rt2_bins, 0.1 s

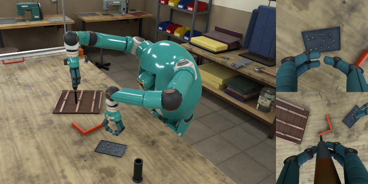R 562 -75 300, 0 0 -100, 9 100 0, 20, tips 0 -19 144, 12 17 145, -12 18 145. L 461 171 86, 0 0 -100, 53 -85 0, 7, tips 0 13 130, 12 -11 131, -12 -11 130. Base. Camera 950 1110 890, -49 -73 -47, -84 54 5

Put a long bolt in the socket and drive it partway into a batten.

0 128 128 128 128 128 128 245 128 128 128 128 128 128 128 128 128 127 131 123 127 127 92 242 128 128 128 128 128 128 128 128 128 128 128 128
